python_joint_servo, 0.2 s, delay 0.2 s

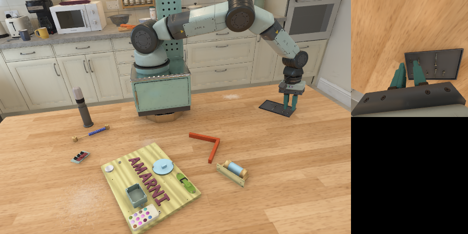R joints -66 73 23 66 -40 44 -32, 152 581 40, 10 7 -99, -72 -68 -12, 22. Camera 945 -31 575, -84 8 -54, 13 99 -7
arm.servo_j([-1.146, 1.266, 0.408, 1.150, -0.689, 0.770, -0.565])
arm.gripper.move(0.022)

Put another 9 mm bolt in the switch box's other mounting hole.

arm.servo_j([-1.143, 1.273, 0.406, 1.152, -0.687, 0.753, -0.555])
arm.gripper.move(0.014)
